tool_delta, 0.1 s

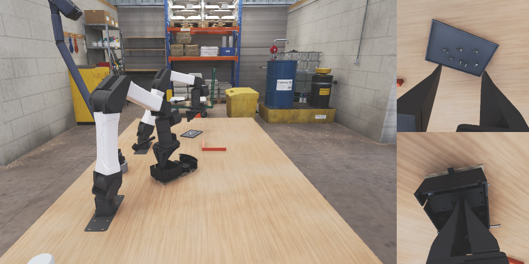R -160 439 946, 10 99 6, -71 3 70, 7. L -58 395 1566, 2 100 -1, 30 0 96, 62. Camera 498, 0 30 96, 100 1 0

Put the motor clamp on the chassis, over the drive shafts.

R502500506501503500493 L500500500500500500500
